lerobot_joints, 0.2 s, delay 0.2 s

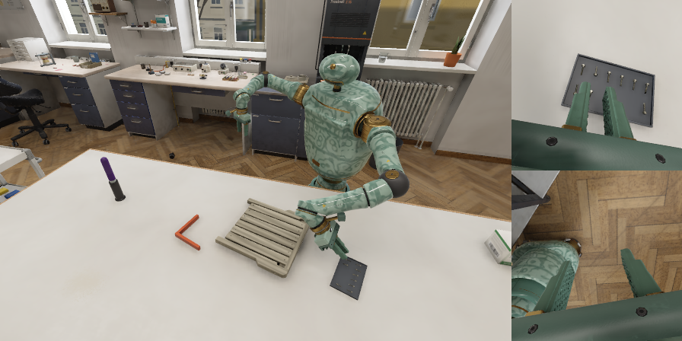R joints 133 80 -125 120 -119 101 -3, 412 -390 151, 0 1 -100, 17 -98 -1, 58. L joints 92 57 -104 87 125 -145 34, 439 497 69, -41 62 -67, 84 55 -1, 17. Torso joints 246. Base. Camera 977 821 823, -39 -71 -58, -88 47 0
{"right_j1.pos": 133.2, "right_j2.pos": 80.2, "right_j3.pos": -125.2, "right_j4.pos": 120.1, "right_j5.pos": -118.8, "right_j6.pos": 100.7, "right_j7.pos": -2.9, "right_grip.pos": 52, "left_j1.pos": 91.8, "left_j2.pos": 56.5, "left_j3.pos": -104.3, "left_j4.pos": 87.3, "left_j5.pos": 124.6, "left_j6.pos": -145.1, "left_j7.pos": 33.9, "left_grip.pos": 15, "t1.pos": 246.3, "forward.pos": 0.0, "left.pos": 0.0, "turn_left.pos": 0.0}

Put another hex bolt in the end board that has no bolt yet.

{"right_j1.pos": 133.4, "right_j2.pos": 80.3, "right_j3.pos": -125.2, "right_j4.pos": 120.2, "right_j5.pos": -118.9, "right_j6.pos": 101.0, "right_j7.pos": -3.0, "right_grip.pos": 52, "left_j1.pos": 90.5, "left_j2.pos": 57.2, "left_j3.pos": -112.1, "left_j4.pos": 84.4, "left_j5.pos": 119.5, "left_j6.pos": -143.5, "left_j7.pos": 33.0, "left_grip.pos": 15, "t1.pos": 245.3, "forward.pos": 0.0, "left.pos": 0.0, "turn_left.pos": 0.0}
